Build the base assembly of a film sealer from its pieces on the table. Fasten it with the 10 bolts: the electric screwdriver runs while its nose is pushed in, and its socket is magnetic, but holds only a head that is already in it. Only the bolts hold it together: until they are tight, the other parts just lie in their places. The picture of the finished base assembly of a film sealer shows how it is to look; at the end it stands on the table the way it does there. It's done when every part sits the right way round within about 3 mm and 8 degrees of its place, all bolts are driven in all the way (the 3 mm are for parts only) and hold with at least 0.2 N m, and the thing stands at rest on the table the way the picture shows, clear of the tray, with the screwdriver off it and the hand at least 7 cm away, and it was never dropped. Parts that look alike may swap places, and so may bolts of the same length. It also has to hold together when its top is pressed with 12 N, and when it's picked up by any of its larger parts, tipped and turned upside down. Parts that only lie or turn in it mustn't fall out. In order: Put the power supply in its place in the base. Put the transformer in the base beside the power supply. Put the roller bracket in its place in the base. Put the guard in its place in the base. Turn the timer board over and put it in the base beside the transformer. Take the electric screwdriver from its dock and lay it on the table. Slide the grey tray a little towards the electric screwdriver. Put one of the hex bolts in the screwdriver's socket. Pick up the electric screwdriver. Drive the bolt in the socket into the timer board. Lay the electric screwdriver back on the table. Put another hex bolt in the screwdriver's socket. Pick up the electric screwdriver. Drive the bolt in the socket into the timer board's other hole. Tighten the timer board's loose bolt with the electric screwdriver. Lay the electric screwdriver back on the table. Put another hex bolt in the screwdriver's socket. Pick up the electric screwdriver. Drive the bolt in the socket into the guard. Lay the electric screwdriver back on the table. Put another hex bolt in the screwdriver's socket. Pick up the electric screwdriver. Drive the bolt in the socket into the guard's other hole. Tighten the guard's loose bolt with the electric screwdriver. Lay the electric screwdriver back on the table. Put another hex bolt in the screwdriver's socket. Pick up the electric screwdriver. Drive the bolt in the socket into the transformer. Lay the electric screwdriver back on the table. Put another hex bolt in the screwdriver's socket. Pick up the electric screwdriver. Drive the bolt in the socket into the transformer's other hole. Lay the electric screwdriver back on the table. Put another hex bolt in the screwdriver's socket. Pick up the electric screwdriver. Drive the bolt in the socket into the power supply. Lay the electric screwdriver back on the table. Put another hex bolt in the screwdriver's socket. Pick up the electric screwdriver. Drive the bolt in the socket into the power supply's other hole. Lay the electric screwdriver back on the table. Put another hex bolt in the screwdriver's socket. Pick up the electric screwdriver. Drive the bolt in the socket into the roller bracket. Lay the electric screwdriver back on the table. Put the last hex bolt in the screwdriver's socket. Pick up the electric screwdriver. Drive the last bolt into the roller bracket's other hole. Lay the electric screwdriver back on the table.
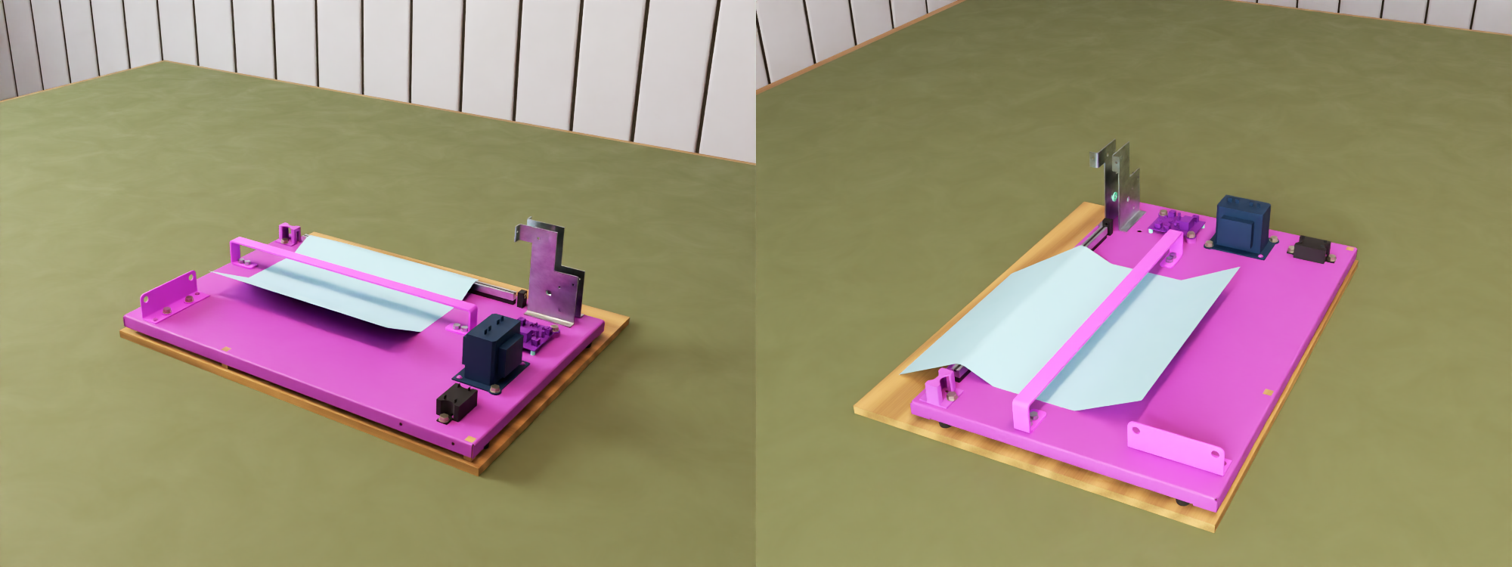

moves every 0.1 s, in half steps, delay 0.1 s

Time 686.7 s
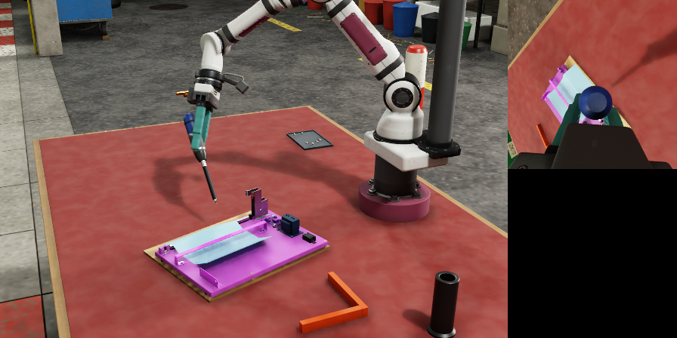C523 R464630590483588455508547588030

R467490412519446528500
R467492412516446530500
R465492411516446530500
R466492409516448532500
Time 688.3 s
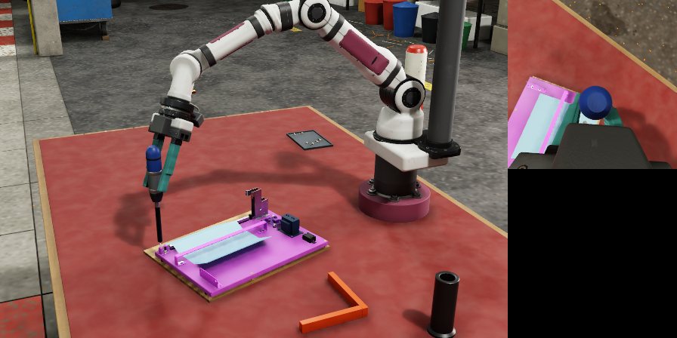C523 R449632544472588462419499558030

hold
hold
hold
hold
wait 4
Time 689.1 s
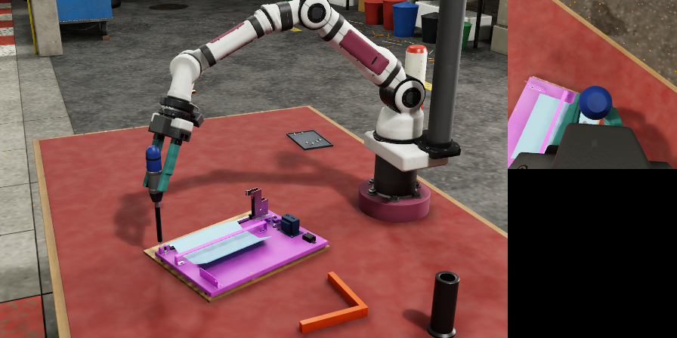C523 R449632544472588462419499558030

hold
hold
hold
hold
hold
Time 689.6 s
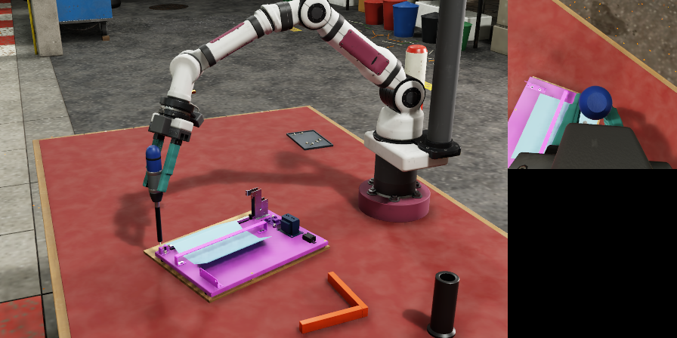C523 R449632544472588462419499558030

hold
hold
hold
hold
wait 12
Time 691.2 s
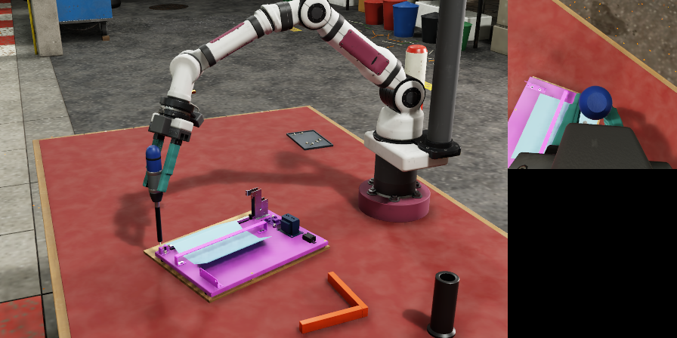C523 R449632544472588462419499558030

hold
hold
hold
hold
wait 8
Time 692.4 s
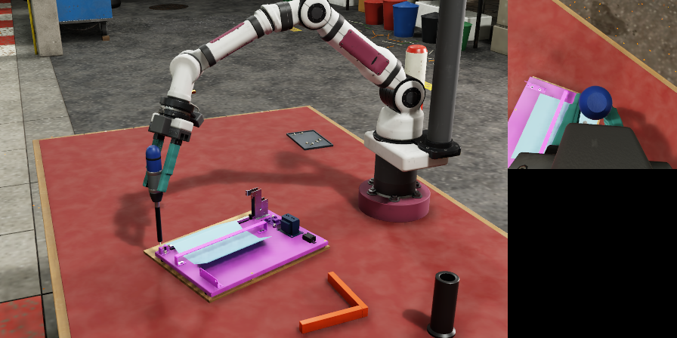C523 R449632544472588462419499558030

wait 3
R502500500
R502502498
R503506496
R502508498
R502508500
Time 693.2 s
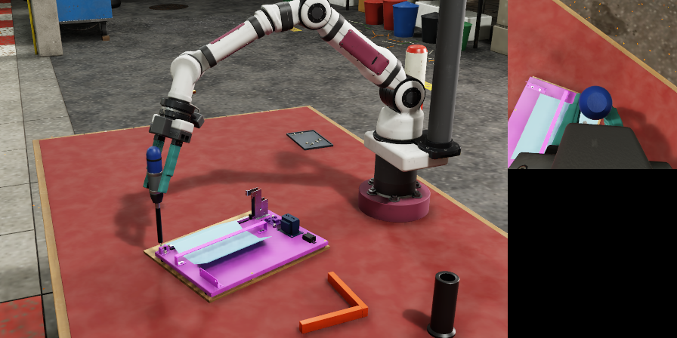C523 R449633543472588462419499558030

R500506500
R500504498
R502500498
R502498498
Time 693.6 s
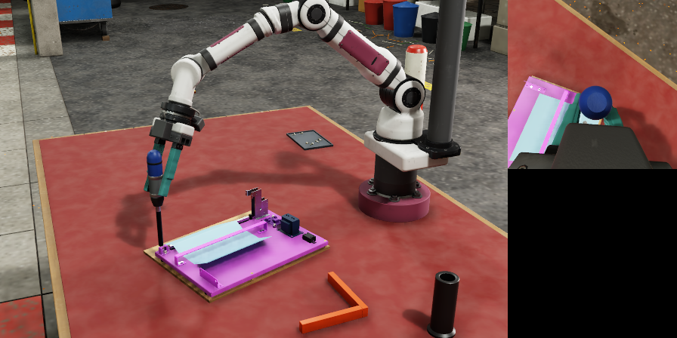C523 R449635543472588462419499558030

R503498496
hold
hold
hold
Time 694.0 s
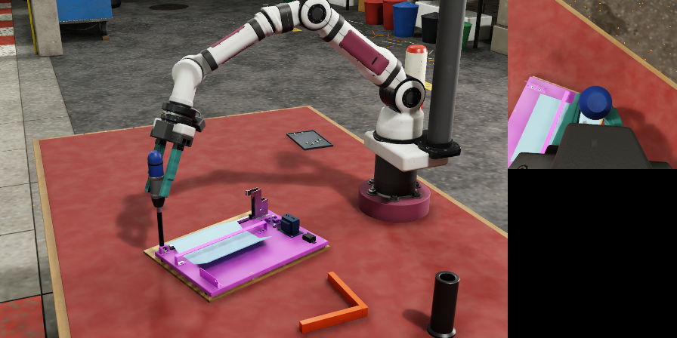C523 R449635543472588462419499558030

hold
hold
hold
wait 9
R500498502
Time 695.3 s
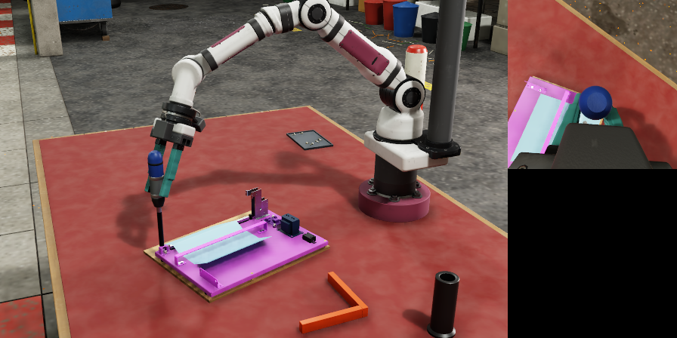C523 R449635543472588462419499558030

R499498504
R497498504
hold
hold
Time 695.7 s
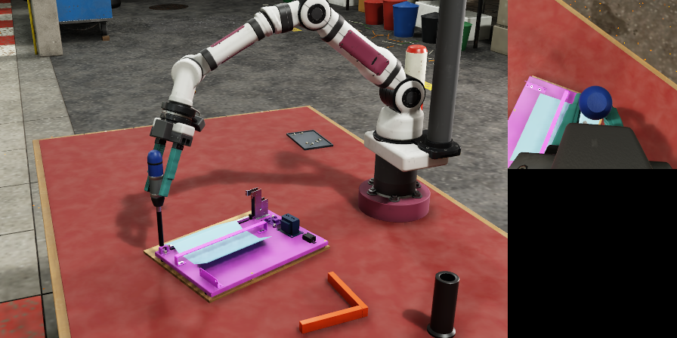C523 R449635543472588462419499558030

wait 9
R502502500
R502504500
R500504500
R500504498
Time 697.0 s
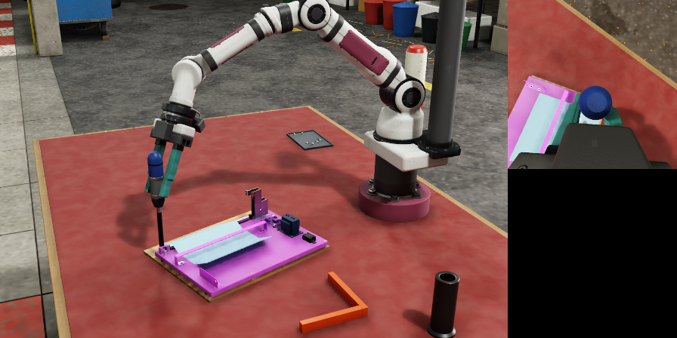C523 R449636543472588462419499558030

hold
R500500500
hold
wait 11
R502500498
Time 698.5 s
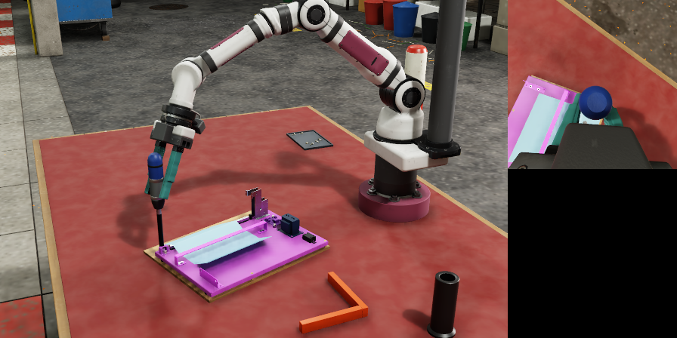C523 R449636543472588462419499558030

hold
R500500500
R500500500
R500502500
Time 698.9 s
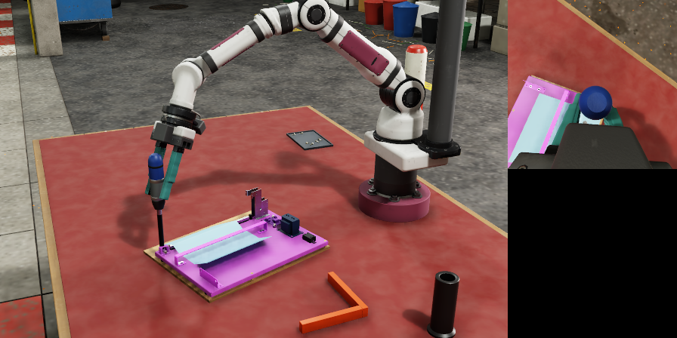C523 R449636543472588462419499558030

hold
R502500500
hold
hold
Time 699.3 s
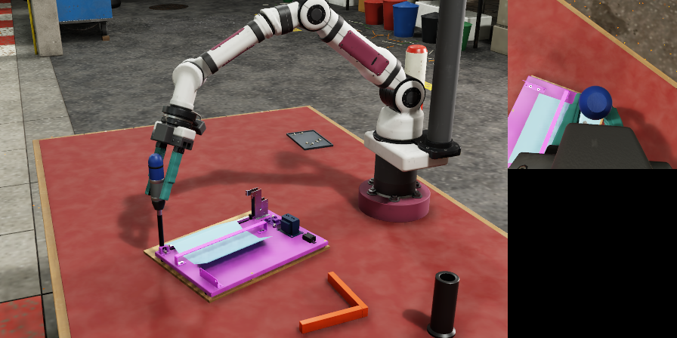C523 R450636543472588462419499558030

hold
hold
hold
hold
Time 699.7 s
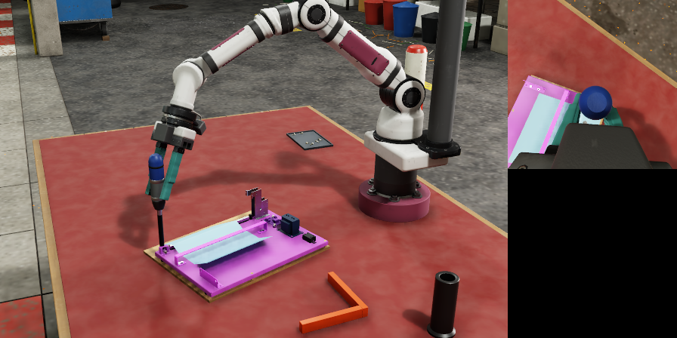C523 R450636543472588462419499558030

hold
R500500500
hold
hold
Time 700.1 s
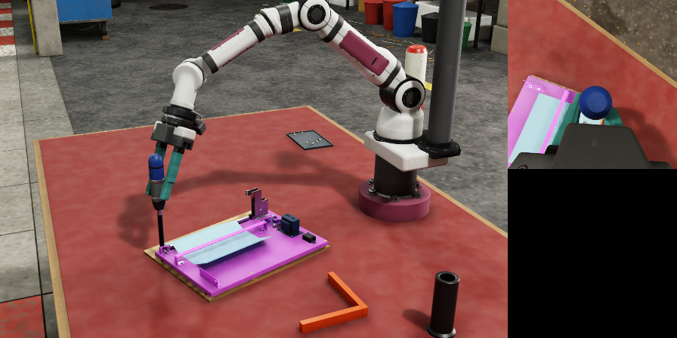C523 R450636543472588462419499558030

R498500502
R497500504
hold
hold
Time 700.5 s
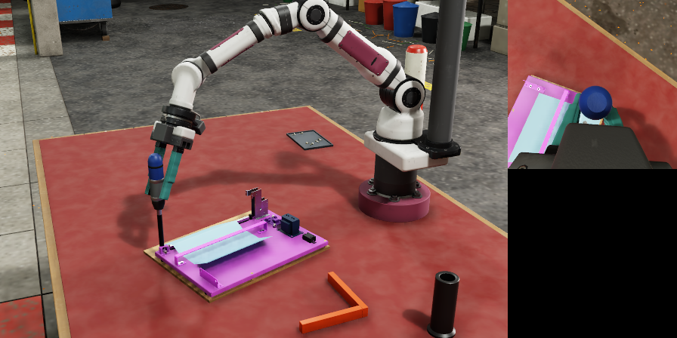C523 R449636543473588462419500558030

R498500500
hold
R498500500
hold
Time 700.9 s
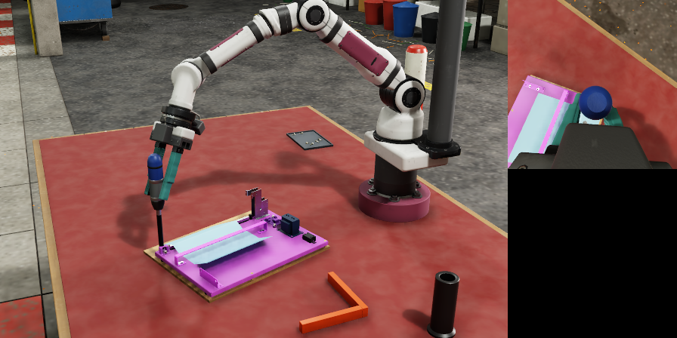C523 R449637543473588462419500558030

hold
R500500500
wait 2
R500498498
R502498498
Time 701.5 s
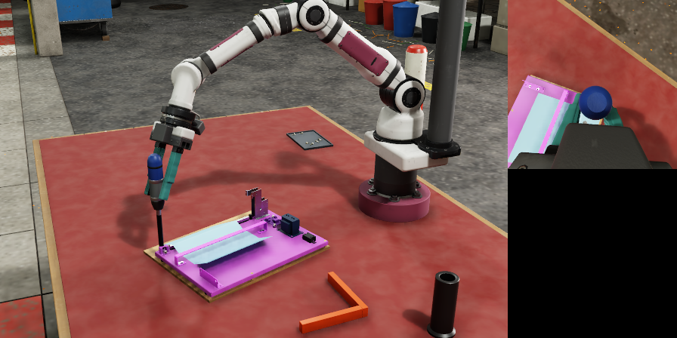C523 R449637543472588462419499558030

hold
R502500500
hold
hold
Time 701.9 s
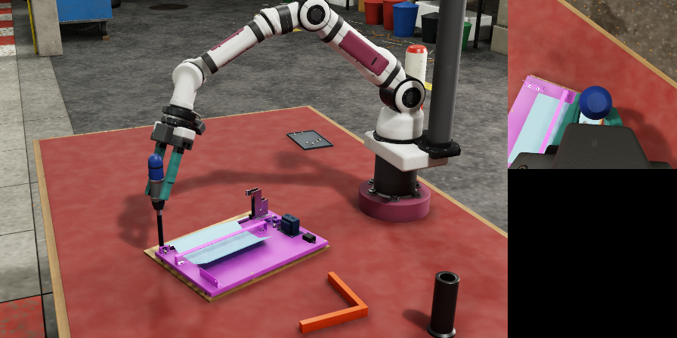C523 R449637543472588462419499558030

R500502502
hold
R500502502
R498502502
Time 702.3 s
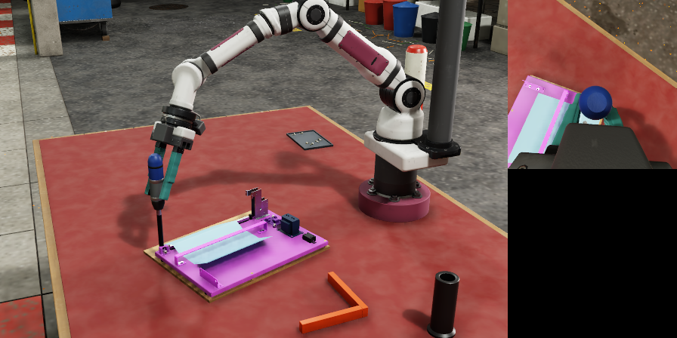C523 R449637544472588462419499558030

R500502502
hold
R502502500
hold
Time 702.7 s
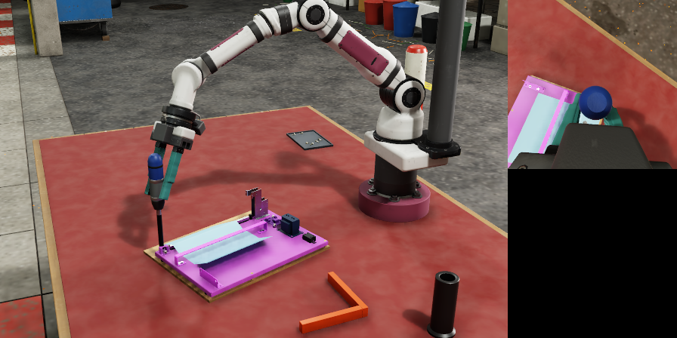C523 R449637544472588462419499558030

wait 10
R500504500
R500506500
hold
R502506500
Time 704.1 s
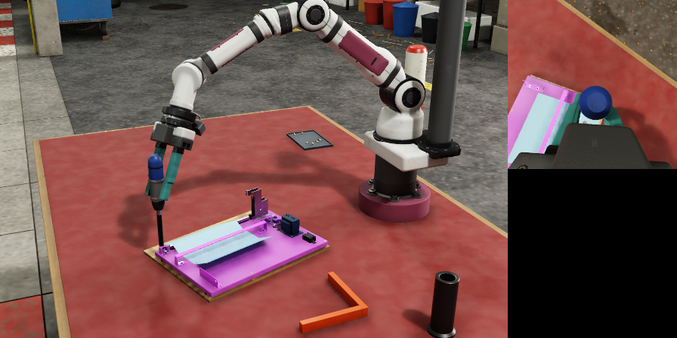C523 R449637544472588462419499558030

hold
hold
R500506500
hold
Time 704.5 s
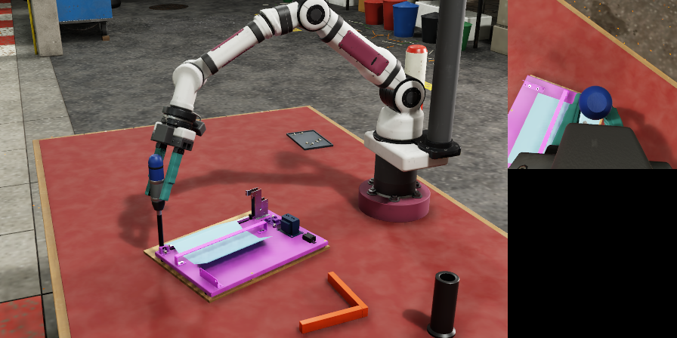C523 R449637544472588462419499558030

hold
R502508500
hold
hold
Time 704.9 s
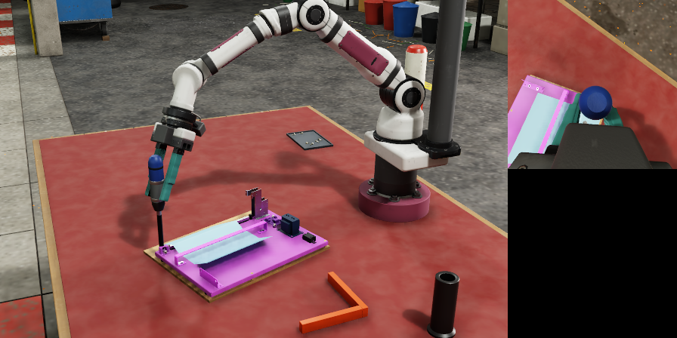C523 R449637544472588462419499558030

hold
hold
hold
hold
